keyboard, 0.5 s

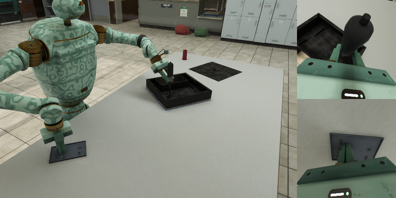R -376 632 661, 0 100 0, 82 0 57, 2. L 126 504 1111, 58 66 -48, -65 2 -76, 35. Base. Camera 1407, 0 50 87, 100 0 0

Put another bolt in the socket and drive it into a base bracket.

R> x2 L> d1 r3 x9
